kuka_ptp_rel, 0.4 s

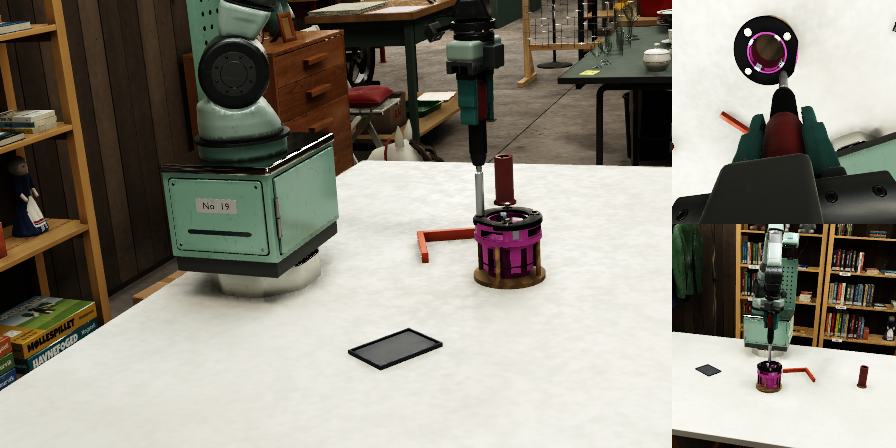R joints -29 18 -14 119 6 43 25, 377 81 281, 0 -1 -100, -24 -97 1, 34. Camera 847 -1475 603, -41 86 -29, 91 40 -8

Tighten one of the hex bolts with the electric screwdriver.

PTP_REL {A1 0.13, A2 0.37, A3 0.07, A4 0.17, A5 0.16, A6 -0.53, A7 -0.20}
GRIP(0.0)
